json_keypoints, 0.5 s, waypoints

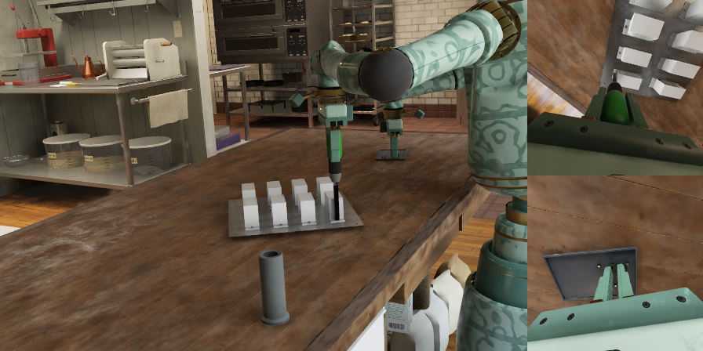R 476 -339 15, 0 0 -100, -41 91 0, 10. L 379 330 169, 1 1 -100, 57 -82 0, 34. Base. Camera -202 1546 476, 52 -82 -25, -85 -52 -7
{"right": {"points": [476.1, -339.6, 135.0, 482.5, -352.9, 15.0, 470.4, -325.5, 15.1]}, "left": {"points": [378.3, 328.9, 289.3, 394.8, 308.1, 169.2, 363.9, 352.3, 169.4]}, "base": [0.0, 0.0, 0.000]}

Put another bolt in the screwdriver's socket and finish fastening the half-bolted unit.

{"right": {"points": [474.7, -340.8, 135.1, 480.5, -352.8, 15.1, 469.6, -328.1, 15.1]}, "left": {"points": [378.5, 329.0, 284.9, 385.1, 322.0, 164.8, 373.1, 339.1, 165.0]}}
